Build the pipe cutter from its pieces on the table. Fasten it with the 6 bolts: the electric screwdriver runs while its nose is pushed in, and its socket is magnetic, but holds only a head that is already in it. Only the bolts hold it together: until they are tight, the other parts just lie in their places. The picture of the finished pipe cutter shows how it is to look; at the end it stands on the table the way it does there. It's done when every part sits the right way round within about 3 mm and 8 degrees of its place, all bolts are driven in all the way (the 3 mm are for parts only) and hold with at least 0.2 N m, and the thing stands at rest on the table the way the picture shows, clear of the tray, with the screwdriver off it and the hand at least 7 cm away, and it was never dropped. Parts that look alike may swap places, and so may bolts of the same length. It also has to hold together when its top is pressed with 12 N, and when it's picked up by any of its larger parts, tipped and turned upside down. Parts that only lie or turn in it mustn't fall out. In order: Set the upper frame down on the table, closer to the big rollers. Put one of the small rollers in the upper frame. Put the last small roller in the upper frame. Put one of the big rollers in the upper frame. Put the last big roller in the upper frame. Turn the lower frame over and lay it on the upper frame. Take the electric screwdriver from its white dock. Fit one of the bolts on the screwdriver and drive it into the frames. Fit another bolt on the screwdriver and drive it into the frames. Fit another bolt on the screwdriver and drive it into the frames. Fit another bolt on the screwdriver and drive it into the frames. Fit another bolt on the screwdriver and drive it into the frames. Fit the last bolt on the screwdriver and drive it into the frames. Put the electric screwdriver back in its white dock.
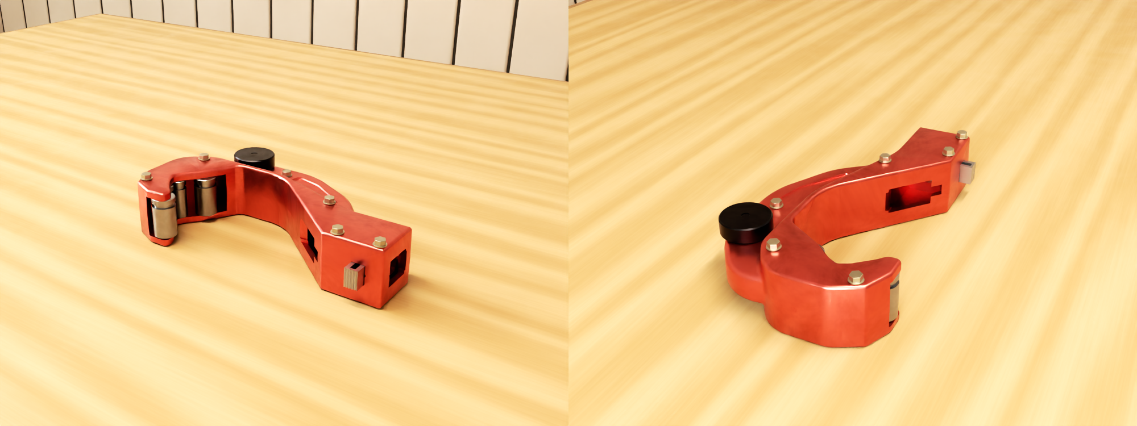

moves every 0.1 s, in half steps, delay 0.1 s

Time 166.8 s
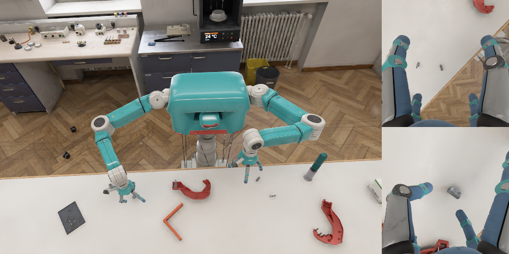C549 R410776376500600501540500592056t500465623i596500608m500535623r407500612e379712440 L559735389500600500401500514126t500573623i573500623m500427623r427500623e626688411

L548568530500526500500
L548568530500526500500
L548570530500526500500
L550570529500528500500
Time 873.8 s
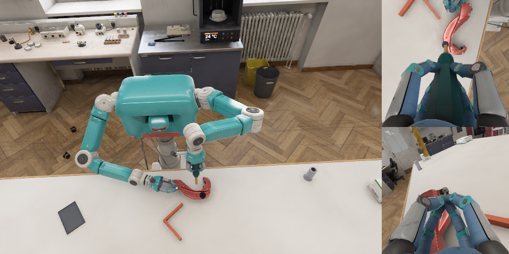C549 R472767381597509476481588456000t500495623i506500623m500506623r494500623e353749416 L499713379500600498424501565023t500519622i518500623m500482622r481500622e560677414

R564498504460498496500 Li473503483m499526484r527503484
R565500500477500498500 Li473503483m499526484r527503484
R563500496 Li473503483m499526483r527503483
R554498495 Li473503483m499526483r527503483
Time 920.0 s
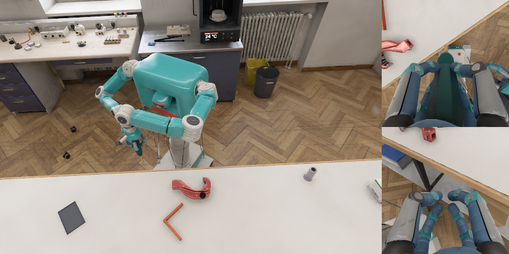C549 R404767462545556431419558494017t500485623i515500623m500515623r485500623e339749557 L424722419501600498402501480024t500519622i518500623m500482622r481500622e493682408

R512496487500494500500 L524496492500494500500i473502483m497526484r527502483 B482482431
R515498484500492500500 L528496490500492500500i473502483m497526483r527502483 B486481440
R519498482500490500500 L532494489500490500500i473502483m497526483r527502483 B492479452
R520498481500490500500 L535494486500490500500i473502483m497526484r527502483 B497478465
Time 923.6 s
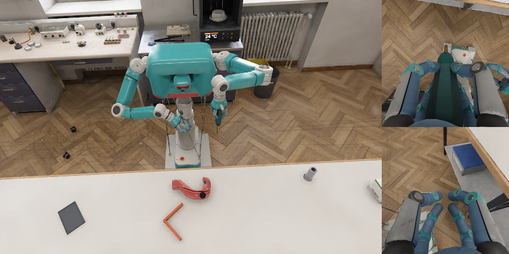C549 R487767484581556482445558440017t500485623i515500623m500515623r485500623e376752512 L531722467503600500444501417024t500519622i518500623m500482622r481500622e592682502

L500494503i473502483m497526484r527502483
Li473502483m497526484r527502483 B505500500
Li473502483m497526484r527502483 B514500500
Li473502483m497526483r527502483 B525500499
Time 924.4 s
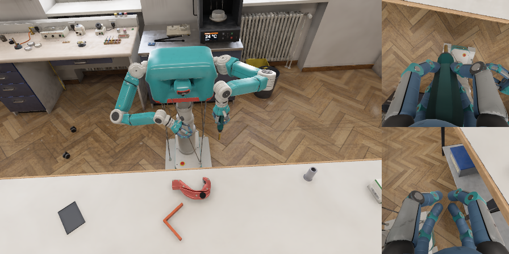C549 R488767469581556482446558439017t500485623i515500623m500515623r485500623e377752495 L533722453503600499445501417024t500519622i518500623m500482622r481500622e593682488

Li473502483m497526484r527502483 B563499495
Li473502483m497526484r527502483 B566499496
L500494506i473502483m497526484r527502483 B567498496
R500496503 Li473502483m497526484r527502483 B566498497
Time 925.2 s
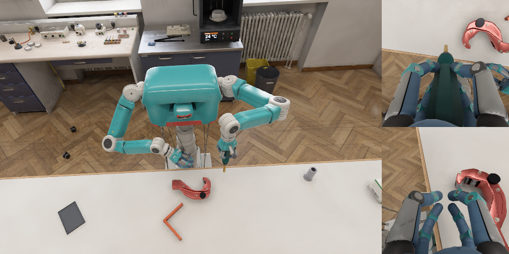C549 R490767415581556483446558439017t500485623i515500623m500515623r485500623e379752442 L535722398503600500444501417024t500519622i518500623m500482622r481500622e595682434

R503496506 Li473502483m497526484r527502483 B533498502
L503492508i473502483m497526484r527502483 B522498504
R503496506499498499500 Li473502483m497526484r527502483 B511498504
L502494507i473502483m497526483r527502483
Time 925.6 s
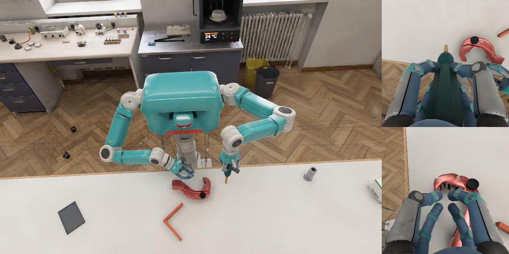C549 R491767400581557483446558439017t500485623i515500623m500515623r485500623e380752427 L536722383503600500444501417024t500519622i518500623m500482622r481500622e596682419

Li473502483m497526483r527502483
L500494503i473502483m497526484r527502483
R497498500 Li473502483m497526484r527502483
L497496500i473502483m497526484r527502483
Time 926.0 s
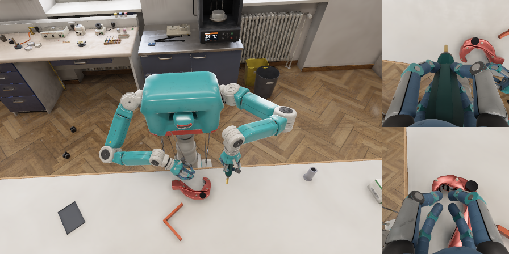C549 R492767400581556484447558438017t500485623i515500623m500515623r485500623e380752425 L537722383503600500445501417024t500519622i518500623m500482622r481500622e597682419

R499496501500502500500 Li473502483m497526483r528502483
L499494501i473502483m497526483r528502483
Li473502483m497526484r527502483
R499498501 L499494501i473502483m497526484r527502483
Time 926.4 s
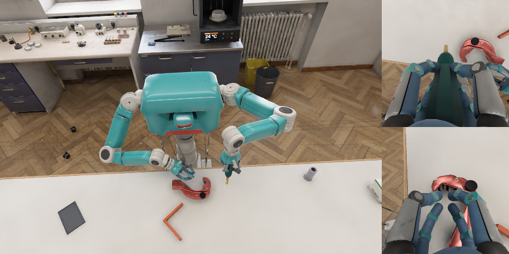C549 R492767399581556483447558439017t500485623i515500623m500515623r485500623e380752426 L537722383503600500445501417024t500519622i518500623m500482622r481500622e597682419

L499494501i473502483m497526484r527502483
L500494503i473502483m497526484r528502483 B500500500
Li473502483m497526483r528502483
R501496501 Li473502483m497526484r527502483
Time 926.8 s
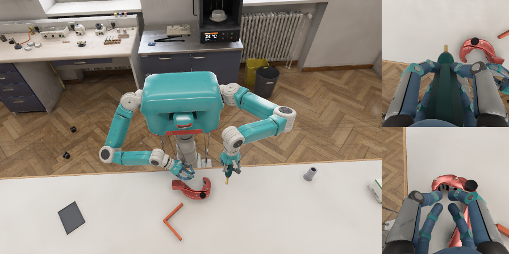C549 R492767399581556483447558439017t500485623i515500623m500515623r485500623e380752426 L537722383503600500445501417024t500519622i518500623m500482622r481500622e596683419

Li473502483m497526484r527502483
Li473502483m497526484r527502483
Li473502483m497526483r528502483
Li473502483m497526483r528502483
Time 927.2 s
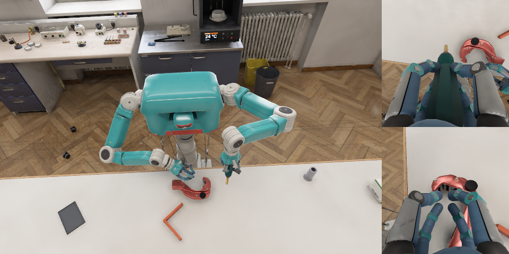C549 R492767399581556483447558439017t500485623i515500623m500515623r485500623e380752426 L537722383503600500445501417024t500519622i518500623m500482622r481500622e597683419

R496496502t500499500i502500500m500501500r499500500 L503494503500498500500i473502483m497526484r527502483
R484494499500500506500 L517492505500492500500i473502483m497526484r527502483
R467492497502500510500t500496500i505500500m500504500r495500500 L534492510500486500500i473502483m497526484r527502483
R453488495504500517500m500504500r496500500 L556492513500478500500i473502483m497526483r528502483
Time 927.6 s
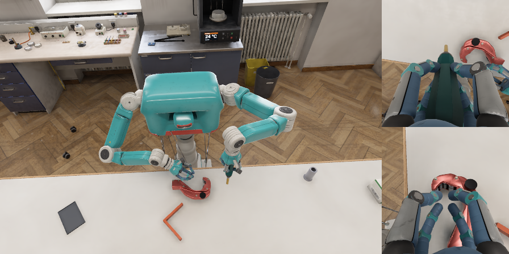C549 R490767399580557483446558439018t500484623i516500623m500515623r485500623e379751425 L538722383503600500447501415024t500519622i518500623m500482622r481500622e598682420

R436486493504500522500t500495500i505500500m500506500r494500500 L573494515500470500500i473502483m497526483r528502483
R423484487506500527500t500494500i506500500m500507500r494500500 L586494519499464501500i473502483m497526484r528502483
R413482483506500529500i505500500r495500500 L594494521497460500500i473502483m497526484r527502483
R409482485506500532500t500492500i508500500m500508500r492500500 L599492522499458499500i473502483m497526484r527502483
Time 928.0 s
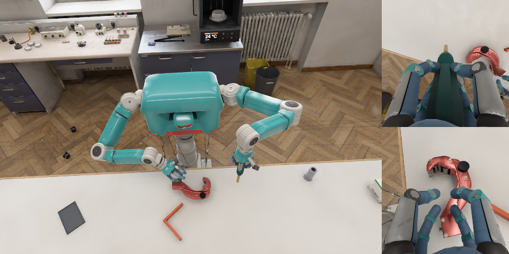C549 R477766397570570485437551441029t500479623i521500623m500521623r479500623e371742423 L553722386502600500466501406024t500519622i518500623m500482622r481500622e608682430

R409482487507500531500t500495500i505500500m500505500r495500500 L600492521500460500500i473502483m497526484r528502483
R409484487507500531500t500491500i509500500m500509500r491500500 L597492521500460500500i473502483m497526483r528502483
R410484486506498532500t500496500i505500500m500505500r495500500 L595490524500460500500i473502483m497526483r528502483
R411484484506500532500t500491500i510500500m500510500r490500500 L596490525500458500500i473502483m497526484r527502483
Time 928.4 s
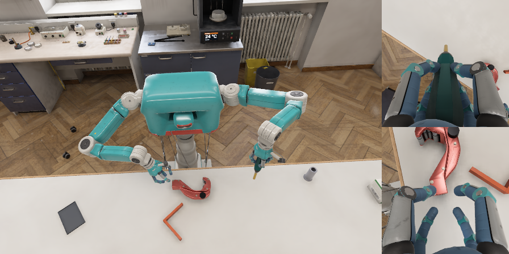C549 R457763394552585489427538443044t500471623i528500623m500528623r472500623e361728422 L575722390502600500497500400024t500519622i518500623m500482622r481500622e618681446

R411484484507500531500t500496500i505500500m500505500r495500500 L599492525500458500500i473502483m497526484r527502483
R412486487507500531500t500490500i510500500m500510500r490500500 L600494524500460500500i473502483m497526484r527502483
R412486487507500531500t500496500i505500500m500504500r495500500 L600494521500460500500i473502483m497526483r528502483
R412486487506500532500t500490500i511500500m500510500r489500500 L599496519500460500500i473502483m497526483r528502483
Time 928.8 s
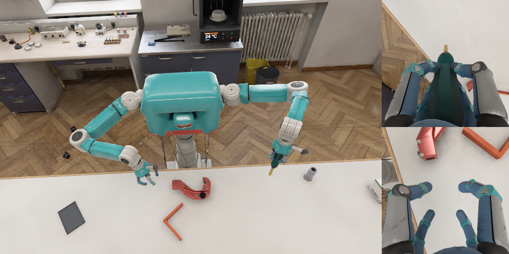C549 R437761390531595493420522444060t500463623i536500623m500536623r464500623e354717423 L596722395501600501528500404024t500519622i518500623m500482622r481500622e623678461

R412486487506500532500t500496500i505500500m500505500r495500500 L599496522499460499500i473502483m497526484r528502483
R422488488506500527500t500491500i510500500m500510500r490500500 L596494525500460497500i473502483m497526484r528502483
R434488492504500522500t500496500i504500500m500505500r496500500 L595492527501458499500i473502483m497526484r528502483
R450490492504500517500t500493500i507500500m500507500r493500500 L597492524500458500500i473502483m497526484r528502483
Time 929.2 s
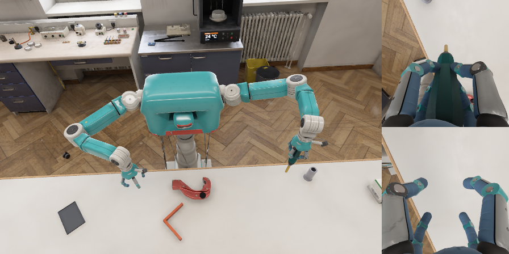C549 R418758388510600498417507445076t500455623i545500623m500544623r455500623e351709426 L618722399501600501555500417024t500519622i518500623m500482622r481500622e625677470

R467492494503500511500 L597492521500460500500i473502483m497526483r527502483
R486494498502500507500 L596490519500460500500i473502483m497526484r527502483
R496496502 L593490520500460500500i473502483m497526484r528502483
L584492520500464497500i473502483m497526484r528502483
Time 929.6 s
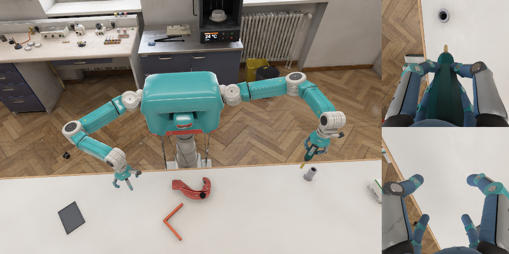C549 R410757386500600500417500445089t500449623i551500623m500551623r449500624e350706426 L639721403500600502578501438024t500519622i518500623m500482622r481500622e625676473

L573494518500470497500i473502483m497526483r528502483
L554494512500478500500i473502483m497526483r528502483
L534494507500486500500i473502483m497526484r527502483
L514492502i473502483m497526484r528502483
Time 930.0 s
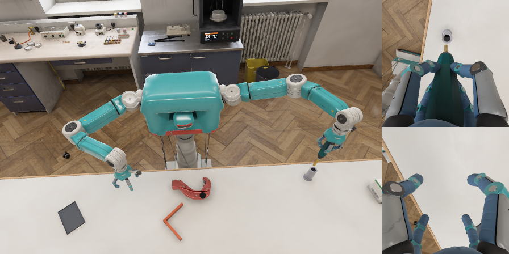C549 R410757386500600500417500445089t500448623i551500623m500551623r449500624e350706426 L656721407500600502590501457024t500519622i518500623m500482622r481500622e625678471

L503492503i473502483m497526484r528502483
L499492501500498500500i473502483m497526483r528502483
Li473502483m497526483r528502483
L499494501i473502483m497526484r527502483
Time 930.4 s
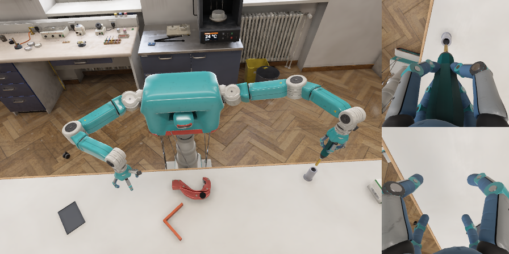C549 R410757387500600500417500445089t500448623i551500623m500551623r449500624e350706426 L658721407500600502592501460024t500519622i518500623m500482622r481500622e625678470

Li473502483m497526484r527502483
Li473502483m497526484r528502483
Li473502483m497526483r528502483
Li473502483m497526483r528502483
Li473502483m497526484r528502483
Li473502483m497526484r528502483
Li473502483m497526484r528502483
Li473502483m497526483r528502483
Li473502483m497526483r528502483
Li473502483m497526484r528502483
Li473502483m497526484r528502483
Li473502483m497526484r528502483
Li473502483m497526484r528502483
Li473502483m497526484r528502483
Li473502483m497526484r528502483
Li473502483m497526484r528502483
Li473502483m497526484r528502483
L500496503i473502483m497526484r528502483
L500502503i473502483m497526484r528502483
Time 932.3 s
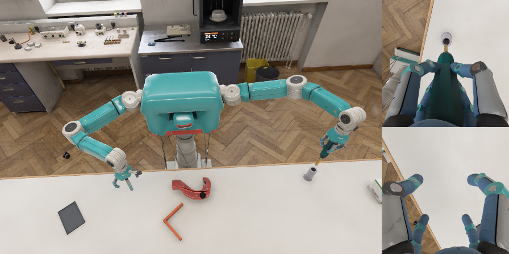C549 R410757386500600500417500445089t500448623i551500623m500551623r449500624e350706426 L658721407500600502592501461024t500519622i518500623m500482622r481500622e625678470

L500508503i473502483m497526484r528502483
L500510503499500499500i473502483m497526484r528502483
L502512504i473502483m497526484r528502483
L502512504i473502483m497526484r528502483
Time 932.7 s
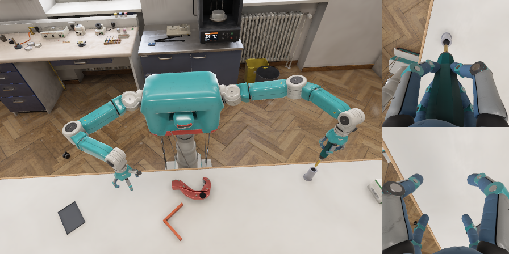C549 R410757386500600500417500445089t500448623i551500623m500551623r449500624e350706426 L658724407500600502592500461024t500519622i518500623m500482622r481500622e625679471

L501512501i473502483m497526484r528502483
L501512501i473502483m497526484r528502483
L500512503i473502483m497526484r528502483
L500512503i473502483m497526484r528502483
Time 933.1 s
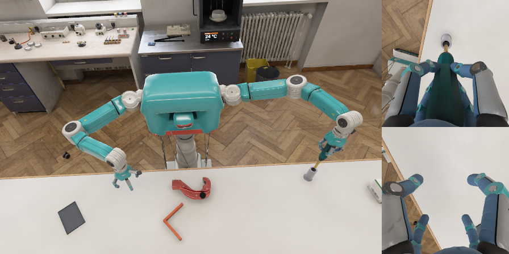C549 R410757386500600500417500445089t500448623i551500623m500551623r449500624e350706426 L658728407501600501592500461024t500519622i518500623m500482622r481500622e626679471

L501512501i473502483m497526484r528502483
L501512501i473502483m497526484r528502483
L501512501i473502483m497526484r528502483
L499512501i473502483m497526484r528502483
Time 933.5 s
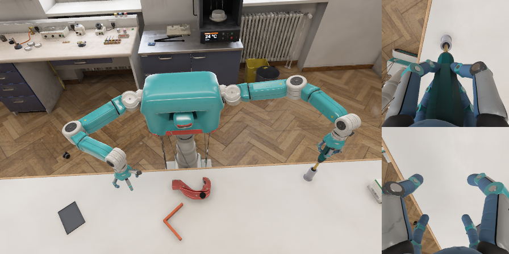C549 R410757386500600500417500445089t500448623i551500623m500551623r449500624e350706426 L659732407500600502592500461024t500519622i518500623m500482622r481500622e626680471

L497512500i473502483m497526484r528502483
L499514501i473502483m497526484r528502483
L499518501i473502483m497526484r528502483e500496500
L500520503i473502483m497526484r528502483
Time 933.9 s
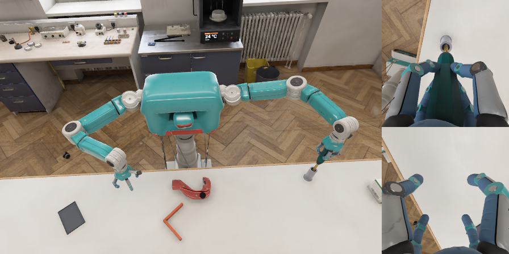C549 R410757386500600500417500445089t500448623i551500623m500551623r449500624e350706426 L659736407501600501592500461024t500519622i518500623m500482622r481500622e626681471

L499520501i473502483m497526484r528502483
L497522503i473502483m497526484r528502483
L499518501i473502483m497526484r528502483
L499514501i473502483m497526484r528502483
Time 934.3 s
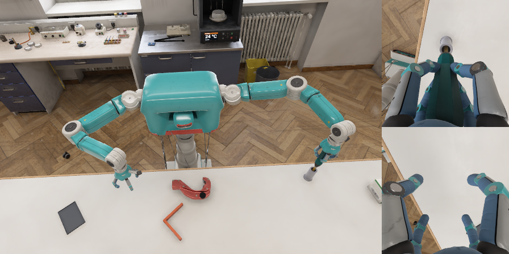C549 R410757386500600500417500445089t500448623i551500623m500551623r449500624e350706426 L659742407500600502592500461024t500519622i518500623m500482622r481500622e626681471

L500514503i473502483m497526484r528502483
L501512501i473502483m497526484r528502483
L500508500i473502483m497526484r528502483
L499502501i473502483m497526484r528502483
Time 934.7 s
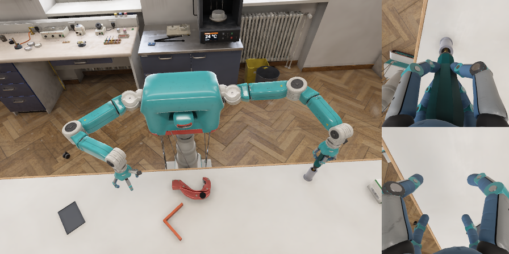C549 R410757386500600500417500445089t500448623i551500623m500551623r449500624e350706426 L659747407500600501592500461024t500519622i518500623m500482622r481500622e626682471

Li473502483m497526484r528502483
Li473502483m497526484r528502483
Li473502483m497526484r528502483
Li473502483m497526484r528502483
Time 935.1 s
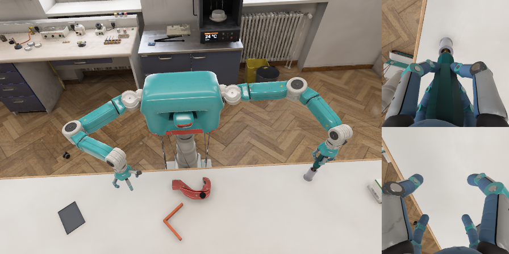C549 R410757386500600500417500445089t500448623i551500623m500551623r449500624e350706426 L659748407500600501592500461024t500519622i518500623m500482622r481500622e626683471

Li473502483m497526484r528502483
Li473502483m497526484r528502483
Li473502483m497526484r528502483
Li473502483m497526484r528502483
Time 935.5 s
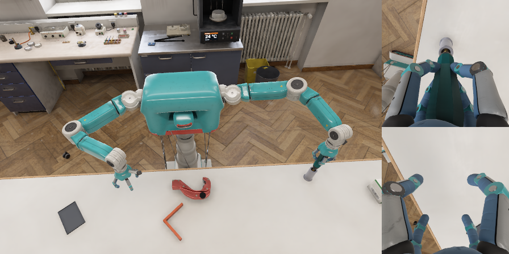C549 R410757386500600500417500445089t500448623i551500623m500551623r449500624e350706426 L659748407500600501592500461024t500519622i518500623m500482622r481500622e626683471

L499498501i473502483m497526484r528502483
L496502502i473502483m497526484r528502483
L494504500i473502483m497526484r528502483
L496504502i473502483m497526484r528502483
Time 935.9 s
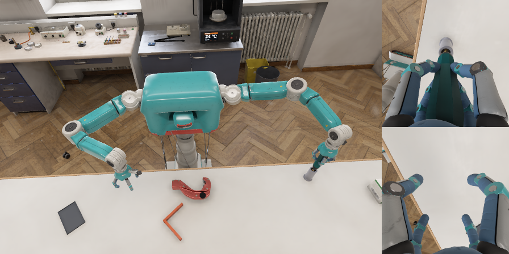C549 R410757386500600500417500445089t500448623i551500623m500551623r449500624e350706426 L658749407501600501592500461024t500519622i518500623m500482622r481500622e626683471

L499506501i473502483m497526484r528502483
L499504501i473502483m497526484r528502483
L499504501i473502483m497526484r528502483
L500504503i473502483m497526484r528502483
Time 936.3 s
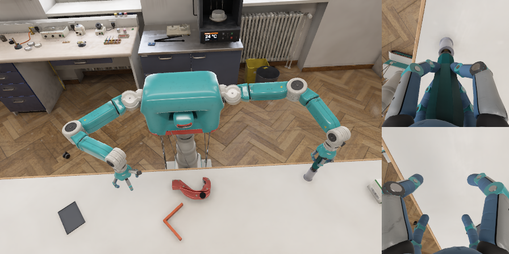C549 R410757386500600500417500445089t500448623i551500623m500551623r449500624e350706426 L658751407500600502592500461024t500519622i518500623m500482622r481500622e627683470

L500502503i473502483m497526484r528502483
L499502501i473502483m497526484r528502483
L499504501i473502483m497526484r528502483
L500506500i473502483m497526484r528502483
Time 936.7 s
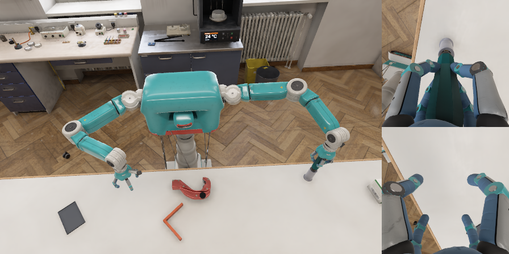C549 R410757386500600500417500445089t500448623i551500623m500551623r449500624e350706426 L658753407501600501592500461024t500519622i518500623m500482622r481500623e627684470

L500504500i473502483m497526483r528502483
L499494501i473502483m497526483r528502483
Lt499483491i473502483m497526483r528502483
Li473502483m497526483r528502482
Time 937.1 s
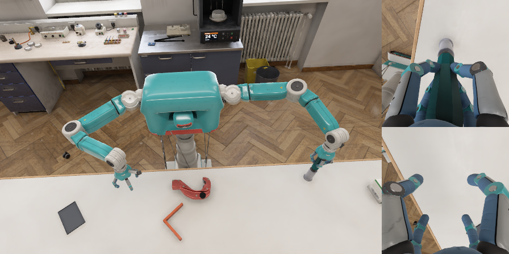C549 R410757387500600500417500445089t500448623i551500623m500551623r449500624e350706426 L658754407501600501592500461024t500519622i518500623m500482622r481500623e627684470

Li473502484m497526484r528502483
Li473502483m497526483r528502482
Li473502483m497526483r528502482
Li473502483m497526483r528502482
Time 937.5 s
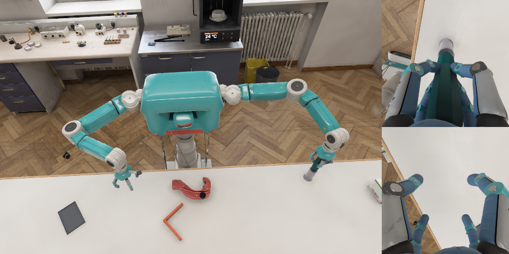C549 R410757387500600500417500445089t500448623i551500623m500551623r449500624e350706426 L658754407501600501592500461024t500519622i518500623m500482622r481500623e627684470

Li473502484m497526484r528502483
L499498501t500488494i481502490m498518490r519502490
Lt500497499i495500498m499505498r505500498
Lt500501500i501500500m500499500r499500500
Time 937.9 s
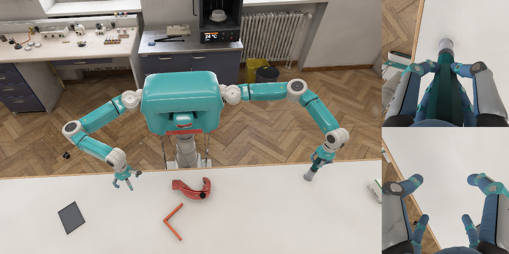C549 R410757387500600500417500445089t500448623i551500623m500551623r449500624e350706426 L658754407501600501592500461024t500519622i518500623m500482623r481500623e627684470

Lt500502500i502500500m500498500r498500500
Lt500503500i503500500m500497500r497500500
Lt500505500i506500500m500494500r495500500
Lt500513500i514500500m500487500r488500500
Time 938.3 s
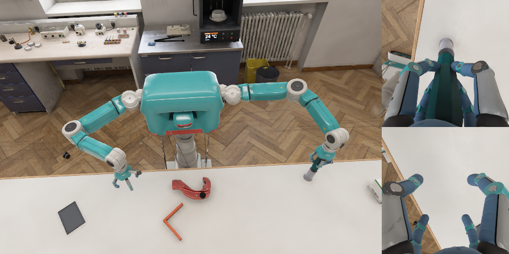C549 R410757387500600500417500445089t500448623i551500623m500551623r449500624e350706426 L658754407501600501592500460029t500522622i521500623m500479623r478500623e627684470

Lt500510500i511500500m500489500
hold
hold
Lt500505500i506500500m500493500r494500500
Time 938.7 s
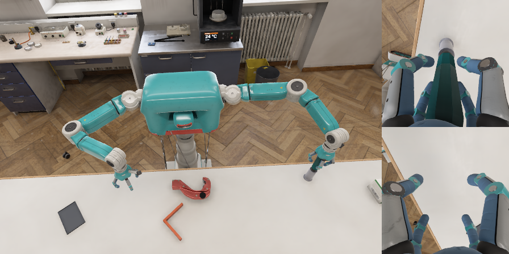C549 R410757387500600500417500445089t500448623i551500623m500551623r449500624e350706426 L658754407501600501592500460051t500533623i532500623m500468623r468500623e627684470

Lt500510500i510500500m500489500r490500500
hold
hold
hold
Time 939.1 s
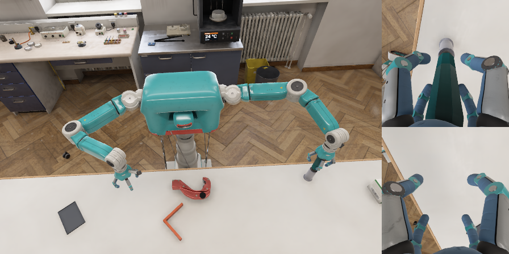C549 R410757387500600500417500445089t500448623i551500623m500551623r449500624e350706426 L658754407501600501592500461068t500541623i540500623m500459623r460500623e627684470

hold
L500494500t500506500i506500500m500494500r494500500
L501488501t500507500i508500500m500493500r492500500
L501480501t500505500i505500500m500495500r495500500
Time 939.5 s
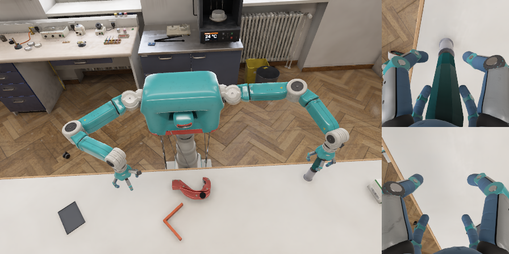C549 R410757387500600500417500445089t500448623i551500623m500551623r449500624e350706426 L658754407501600501592500461075t500544623i543500623m500456623r457500623e627684470

L501470501t500510501i511500500m500489500r489500500
L499464501t500504501i505500500m500495500r495500500
L499464501t500511500i512500500m500488500r488500500
L499462501t500513500i513500500m500487500r487500500
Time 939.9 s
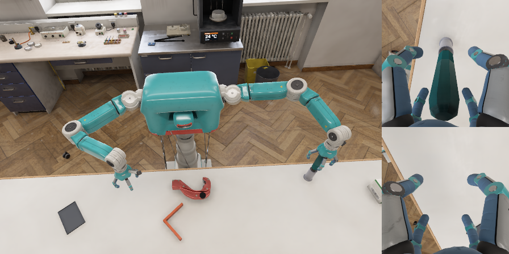C549 R410757387500600500417500445089t500448623i551500623m500551623r449500624e350706426 L658749407501600501592500461094t500554623i553500623m500446623r447500623e626683471

L500454503
L500446503
L500442503
L500440503
